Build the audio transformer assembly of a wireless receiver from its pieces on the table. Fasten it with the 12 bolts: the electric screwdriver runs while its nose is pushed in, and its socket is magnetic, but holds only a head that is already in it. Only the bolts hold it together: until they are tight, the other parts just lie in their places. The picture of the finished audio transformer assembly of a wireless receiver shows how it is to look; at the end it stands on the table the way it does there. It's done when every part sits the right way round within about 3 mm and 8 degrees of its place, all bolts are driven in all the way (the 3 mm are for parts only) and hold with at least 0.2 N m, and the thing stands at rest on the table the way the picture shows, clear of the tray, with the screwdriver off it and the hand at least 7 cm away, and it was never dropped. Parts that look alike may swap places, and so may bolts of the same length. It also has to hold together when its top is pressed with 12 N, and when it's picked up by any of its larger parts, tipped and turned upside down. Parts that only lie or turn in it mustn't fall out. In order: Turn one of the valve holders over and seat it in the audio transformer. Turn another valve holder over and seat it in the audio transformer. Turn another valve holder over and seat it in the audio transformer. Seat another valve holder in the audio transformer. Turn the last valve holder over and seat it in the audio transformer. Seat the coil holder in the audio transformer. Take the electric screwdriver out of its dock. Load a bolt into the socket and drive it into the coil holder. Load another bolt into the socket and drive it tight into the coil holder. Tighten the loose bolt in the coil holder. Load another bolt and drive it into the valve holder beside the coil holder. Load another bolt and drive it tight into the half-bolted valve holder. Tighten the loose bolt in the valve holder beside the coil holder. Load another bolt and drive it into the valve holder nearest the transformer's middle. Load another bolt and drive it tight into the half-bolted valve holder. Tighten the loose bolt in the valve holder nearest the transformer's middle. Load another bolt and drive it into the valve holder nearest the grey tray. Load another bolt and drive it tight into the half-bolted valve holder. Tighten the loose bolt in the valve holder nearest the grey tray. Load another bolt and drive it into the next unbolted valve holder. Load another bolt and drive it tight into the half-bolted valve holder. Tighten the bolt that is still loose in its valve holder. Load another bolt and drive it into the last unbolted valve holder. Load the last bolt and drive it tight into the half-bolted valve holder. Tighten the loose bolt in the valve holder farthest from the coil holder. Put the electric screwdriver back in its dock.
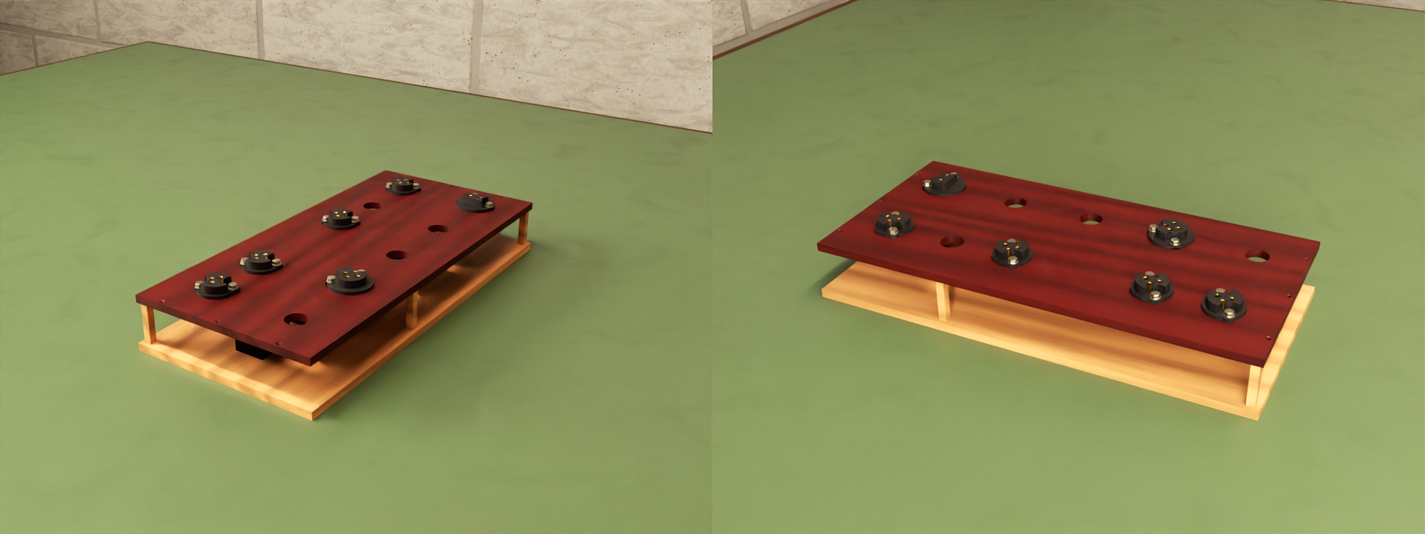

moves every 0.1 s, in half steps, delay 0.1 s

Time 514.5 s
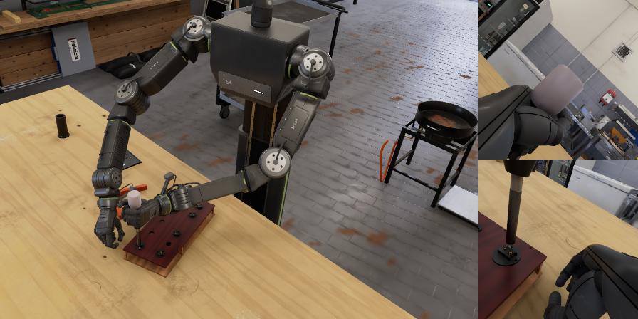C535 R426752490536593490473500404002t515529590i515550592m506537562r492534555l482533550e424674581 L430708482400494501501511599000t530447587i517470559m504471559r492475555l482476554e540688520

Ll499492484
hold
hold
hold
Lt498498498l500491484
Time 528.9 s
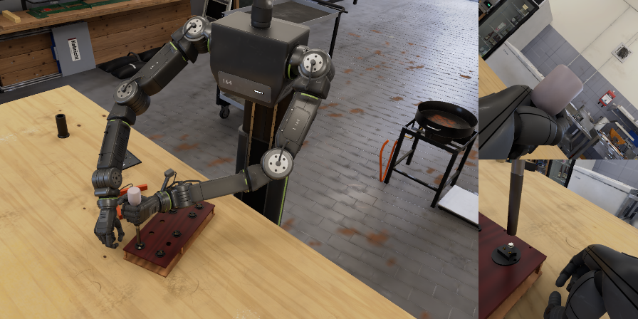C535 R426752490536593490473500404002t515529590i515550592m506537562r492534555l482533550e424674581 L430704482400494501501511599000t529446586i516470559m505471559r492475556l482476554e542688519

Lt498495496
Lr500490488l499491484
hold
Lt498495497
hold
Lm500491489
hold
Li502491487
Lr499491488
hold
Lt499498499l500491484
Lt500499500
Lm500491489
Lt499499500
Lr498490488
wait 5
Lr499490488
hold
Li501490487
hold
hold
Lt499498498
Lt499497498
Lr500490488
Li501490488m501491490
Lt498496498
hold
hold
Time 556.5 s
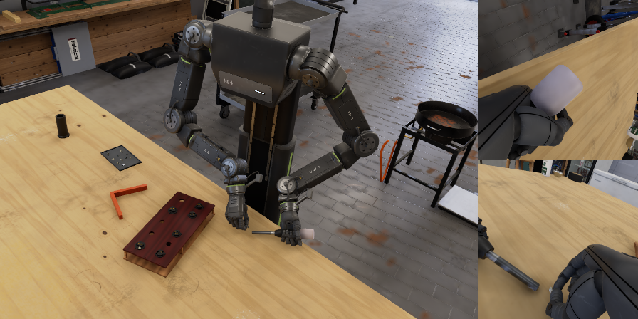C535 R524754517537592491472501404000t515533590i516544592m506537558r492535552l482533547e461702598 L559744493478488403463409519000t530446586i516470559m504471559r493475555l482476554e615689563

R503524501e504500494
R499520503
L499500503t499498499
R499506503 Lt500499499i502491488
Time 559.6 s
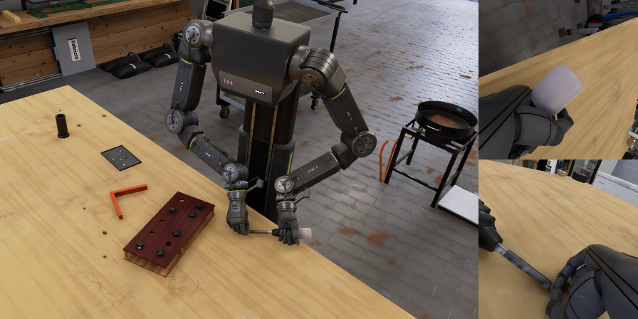C535 R525758516536593491474500403000t515533590i517544591m506537555r492536549l482535544e463702596 L557745494478488403464409519000t530447586i517470559m505471559r492475556l482476554e614691563

L488500504
L487500505r499490488l500491484
L487500505
Rt501504498 L487500505i501491487
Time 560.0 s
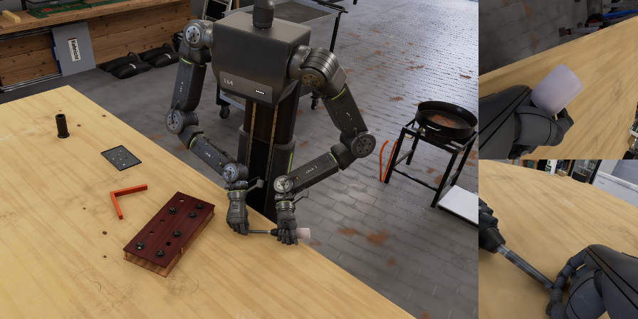C535 R525758516536593491474500403000t515533590i517544591m506537554r492536549l482535544e463702597 L556745494478488403464409519000t530447586i517470559m505471559r492475556l482476554e613691563

L488500504
hold
hold
hold
Ri500497499
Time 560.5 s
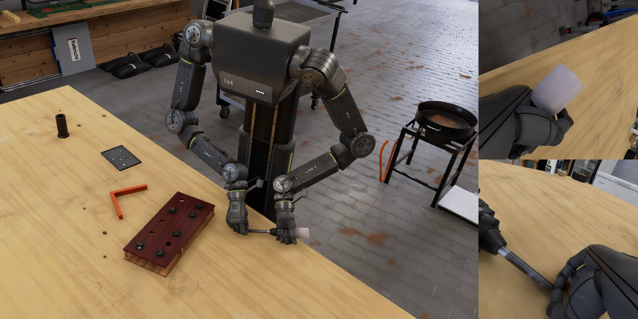C535 R524758517536593491474500403000t514533589i517543591m506537554r492536549l482535544e463702597 L555745494477489403464409519000t530447586i517470559m505471559r493475556l482476554e613691563

L498498501
Rt501503499i500498499 L503496501
R501504502t500501500i500499500 L508496498
Rt500499500i500501500 L510494497
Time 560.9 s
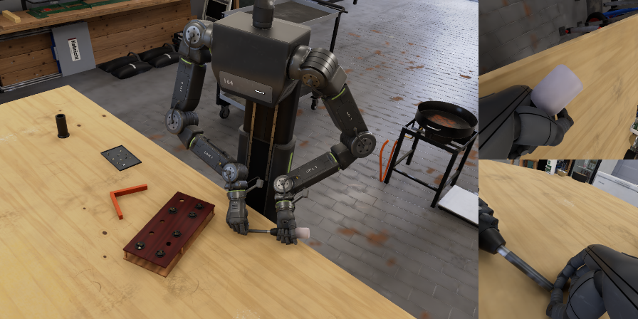C535 R525758517536593491474500403000t514533589i516544591m506537554r492536549l482535544e463702597 L556745494477489403464409519000t530447586i517470559m505471559r493475556l482476554e613691563

Rt500498500 L514492497
Ri500501500 L518490495
L516492496t498498499
L512494496500498500500
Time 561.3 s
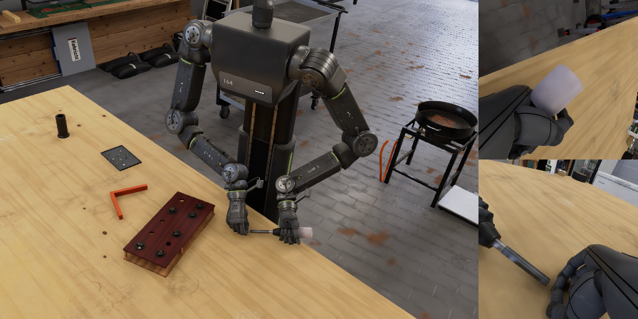C535 R525759516536593491474500403000t514532588i517544590m506537554r492536549l482535544e463703597 L558744493478488403464409520000t530447586i517470559m505471559r493475556l482476554e614690563

Ri500502501 Lt498497499
Rt500498502 Lt499498499
hold
Lm499491490
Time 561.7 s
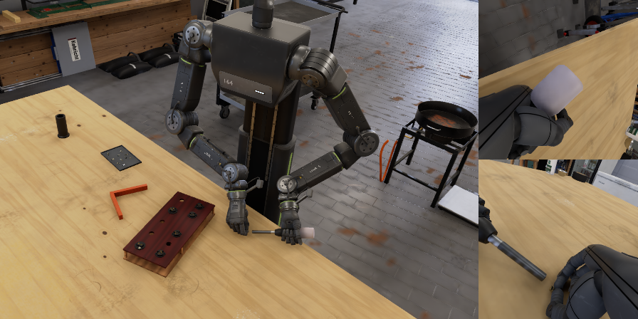C535 R525759517536593491474500403000t514532588i517544590m506537554r492536549l482535544e463703597 L559743493479488403463409520000t529447586i516470559m505471559r493475556l482476554e615689563

Rt500497502i500502501
Ri500502502 Lr499491488
Rt500496503
Li501490488
Lm500491490
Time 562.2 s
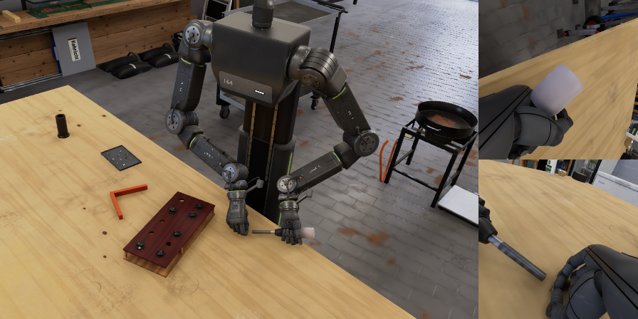C535 R525759517536593491474500403000t514532589i517545591m506537554r492536549l482535544e463703597 L559743493479488403463409520000t529447586i516470559m504471559r492475556l482476554e615689563

Ri500502501
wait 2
Rt500496502 Lt499497499
hold
Lt499497498
hold
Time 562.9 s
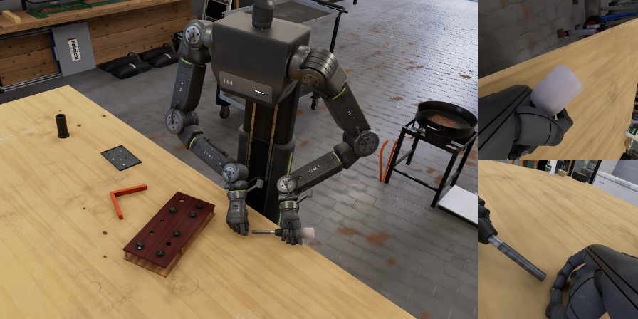C535 R525759516536593491474500403000t514531589i517545591m506537554r492536549l482535544e463702597 L559743493479488403463409520000t530447587i516470559m504471559r492475556l482476554e615689563

Lt499496498
Rt500496503
Rt500499503i499500502m499500508r500498507l500498506 Lt498496498l501491484
Rt500503502i499497501 Lm500492489
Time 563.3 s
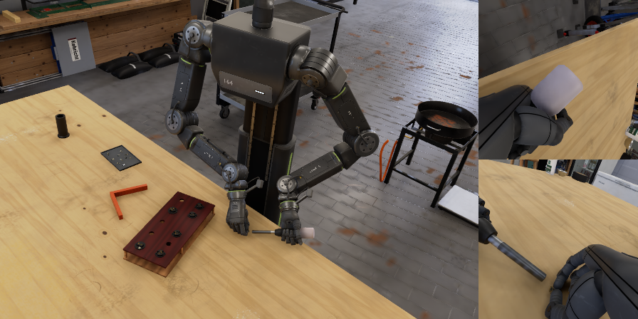C535 R525759516536593491474500403000t515531589i517545591m506537554r492536549l482535544e463702597 L559743493479488403463409520000t530446586i516470559m504471559r492475556l482476554e615689563

Ri499497500 Lt498496497
Rt500504500m500500502 L496502502i502491487
Rt500500499 L495506503
R498506501t500501499i500497498m500500499r500500499l500500499 L493506504l500491484
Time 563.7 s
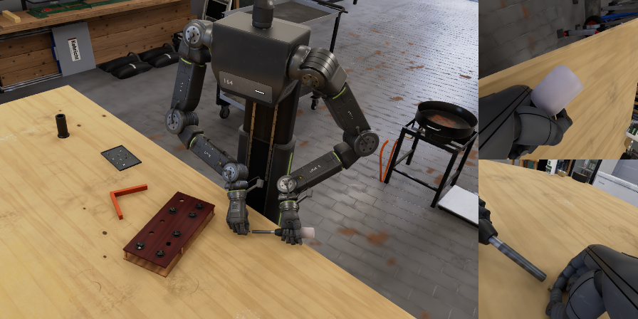C535 R525758517536593491474500403000t515533590i516544592m505537562r492534555l482533550e463702597 L559743493479488403463409520000t529446586i516470559m505471559r492475556l483475554e615689563

Rm500500498r500500498l500500498 L493506504t499498499
Ri500498499m500500497r500500497 Lt500499500
Rl501501498
Rm500500498 L499500503
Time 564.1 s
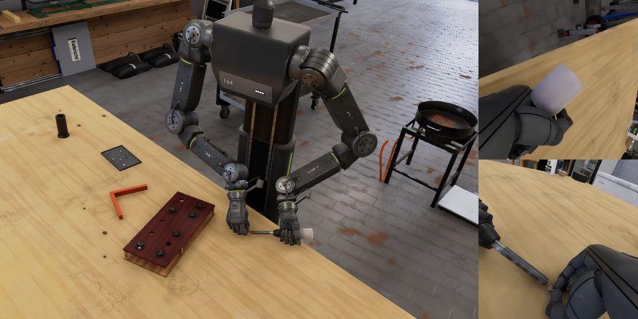C535 R525758516536593491474500403000t515532590i516544591m505537560r492534554l482533548e463702596 L558745493479488403464409520000t530446586i517470559m505471559r493475556l483476554e614690563

Rr500501499 Ll499491485
Rl500500499
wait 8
Lm500491490
Li501491487
hold
hold
hold
hold
hold
hold
Rt500503499i501497499m500500499r500500499
Rt500504499i501496499m500500498r500500498l500501499
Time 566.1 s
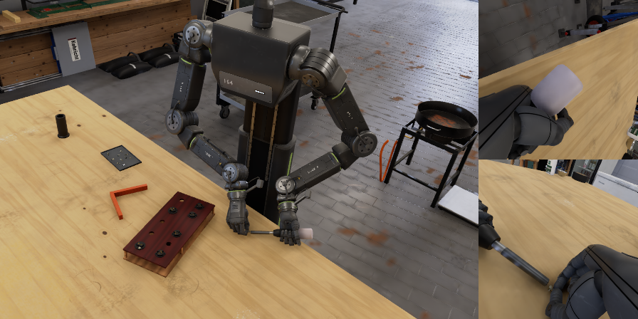C535 R525758516536593491474500403000t515532590i516544591m505537558r492535552l482533546e463702596 L558745494479488403464409519000t530447587i517470559m505471559r493475556l482476554e614690563

Rm500500497 L495500503
Rr500500498l500500498 L493502504
Rr500501498l500500498 L488504504
Rm500501499 L488502504
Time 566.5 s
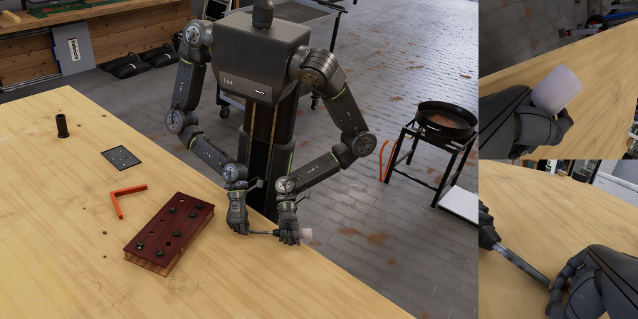C535 R525758516536593491474500403000t515532590i517543592m505537555r492535550l482534545e463702597 L558745494479488403464409519000t530447587i517470559m505471559r493475556l482476554e614690563

L488500504
L488500504l500491484
L489500505
L489500505
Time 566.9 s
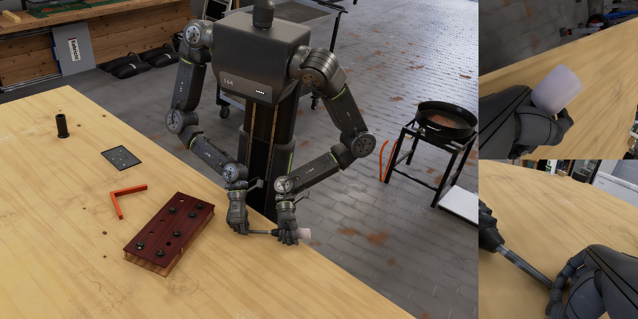C535 R525758516536593491474500403000t515532590i517543592m505538555r492535549l482534544e463702597 L556745494478488403464408519000t530447587i517470559m505471559r493475556l482476554e613691563

hold
L490500503
hold
Lm499492489
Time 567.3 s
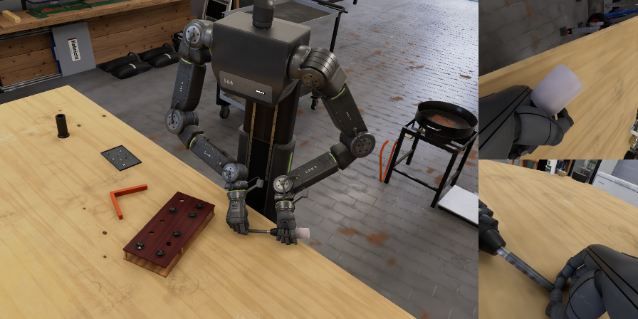C535 R525758517536593491474500403000t515532590i517543591m505538555r492535549l482534544e463702597 L556745495478489403464409519000t530447587i517470559m505471559r493475556l482476554e613691563

hold
Lr499490488
L500498500
L504496498
Rt500502499i500498499 L508494498
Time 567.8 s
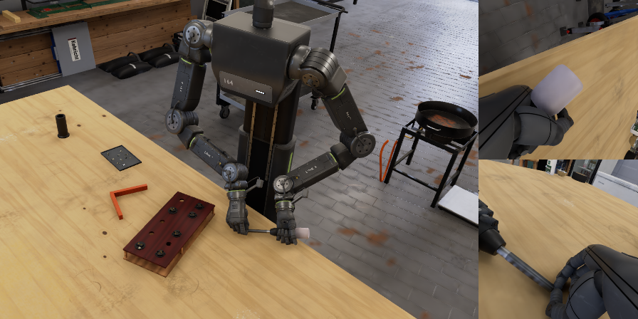C535 R525758517536593491474500403000t515532590i517543591m505538555r492535549l482534544e463702597 L556745495477489403464408519000t530447587i517470559m504471559r493475556l482476554e613691563

Rt500501500i500499500 L512494496
Rt500499500i500501500 L515492494
Rt500498500i500502500 L519490493
L516490496
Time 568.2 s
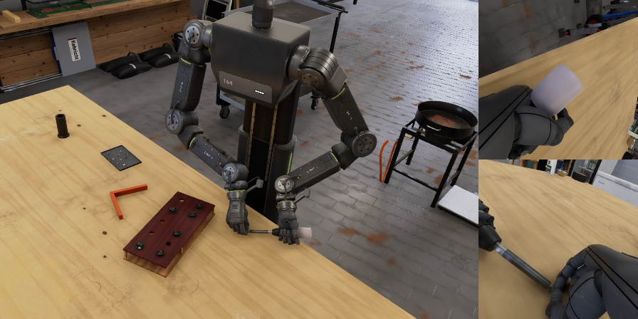C535 R525759517536593491474500403000t515532589i517543591m505538555r492535549l482534544e463703597 L558744494478488403464409519000t530447587i517470559m504471559r493475556l482476554e614690563

L511492499
Rt500498501i500502501 Lt498498498m500492489
Ri500503502
Rt500497502 Lt498497498
Lt499498499
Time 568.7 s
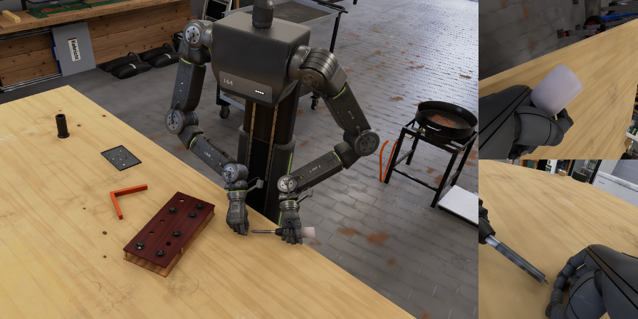C535 R525759516536593491474500403000t515532588i517544590m505538555r492535549l482534544e463703597 L560743493479488403463409520000t530447586i517470559m504471559r493475556l482476554e615689563

Ri499503502
Rt500496502i499504502
Rt500496503i499504503
Lm500491490
Ll500491485
hold
hold
Rt499497502
Ri500504503
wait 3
Rt499497502
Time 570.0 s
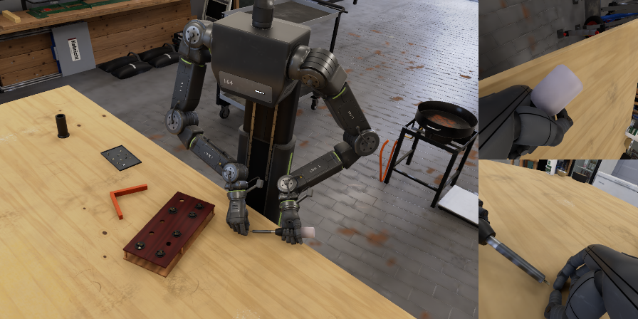C535 R525758516536593491474500403000t515530590i517545592m505538555r492535549l482534544e463702596 L560743493479488403463409520000t530447586i517470559m505471559r493475556l482476554e615689563

Ri500504502
Li501491488
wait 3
Rt498496501 Ll499492484
Ri499503502
hold
Lt499497499
Rt499498502
hold
Ri500502502 Lt498496498
Lm500492489l500491484
hold
R499504503t500498502 L501498502
R499502503 L503494501t498496497l500491484
R499496503t500499502 L504488500
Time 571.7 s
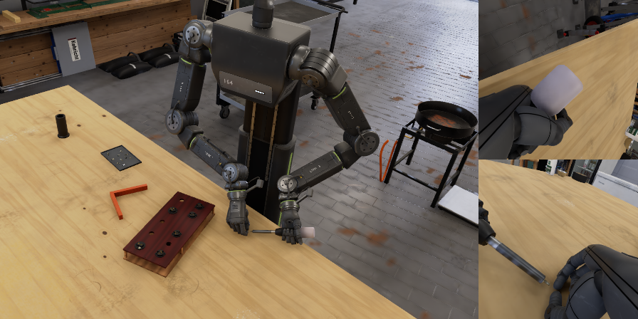C535 R525758516536593491474500403000t514529590i517546592m505538555r492535549l482534544e463702596 L560743493479488403463409520000t529446586i516470559m505471559r493475556l482476554e615689563

R494486501t500499501 L505480497500502500500
R486474498t500496501i500504501 L497472495498504496500t499496497
R470460495t500498499i499504499m500500502r500500502l500500501 L475462490495510494500i502491488
R457452491t500500499m500499504r500500503 L447456489491516491500
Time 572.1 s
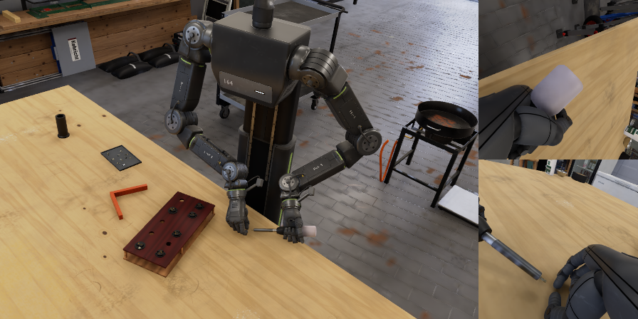C535 R524757516536593491474501403002t514528591i516548593m505538555r492535549l482534544e462702597 L560741493478488403463409520000t529446586i516470559m505471559r493475556l482476554e617688562

R443446489t500502499m500499506l500499504e445482494 L419452487487522489500t499497498
R434442485i499500499r499500503 L401450488485526488500t499499500
R428440483t500501500m500500503 L393448488484528486500
R427440481m500500502 L388446488484528486500
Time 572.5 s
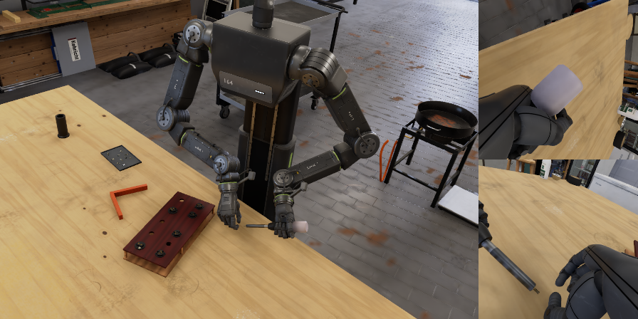C535 R515748514536593491474500403003t514528590i515551592m505536560r492535552l482533547e454700596 L549733491467483407461413530000t529446585i517470559m505471559r493475556l482476554e614690560

R426442484r500500501l500500501 L384444488484530486500
R430442486r500500501l500500501 L380444490484530486500
R431444488l500500501e442468496 L382444489484530486500
R433444487498502501500l501500501 L384446490483530484500
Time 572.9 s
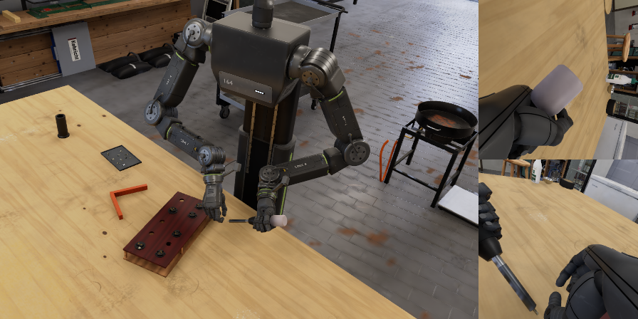C535 R503738511536593491474501403002t514529590i515551592m505536562r491535553l482533548e443696595 L529724488450478416460420545000t530447586i517470559m505471559r493475556l482476554e606695555

R431444484r500499501 L386448489483530484500
R430442482 L385450487483530484500i501491487
R430440482l500500501 L385454487483530484500
R430442486r500499501 L386460489480530483500
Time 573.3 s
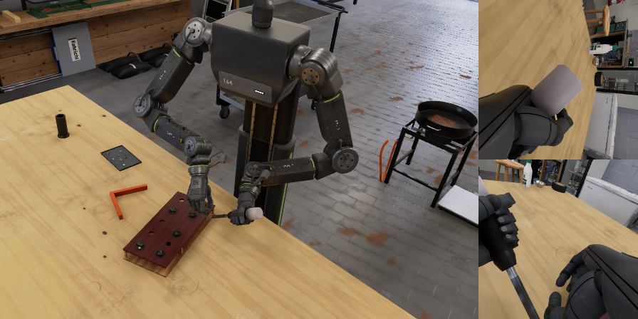C535 R491729508536593490473500404002t514529590i515551592m505536562r491535555l482533549e435690595 L509716486435475428461429559000t530447586i517470559m505471559r493475555l482476554e596699549

R430446486e449456497 L389464494477528482500m499491490
R429454485 L389470499472528481500
R430472482 L392476499469526480500
R429496480 L394482498468526478500
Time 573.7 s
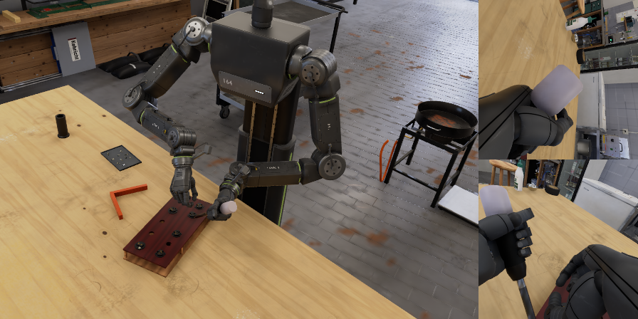C535 R479720505536593490473500404002t514529590i515551592m505536562r491534555l482533550e426683595 L489709485423473442465442573000t530447586i517470559m504471559r493475555l482476554e585701542

R427522481 L396482499468526478500
R423538481 L399478500467526479500l501491484
R425548485 L397476501467526479500
R424550487 L395476502467526479500
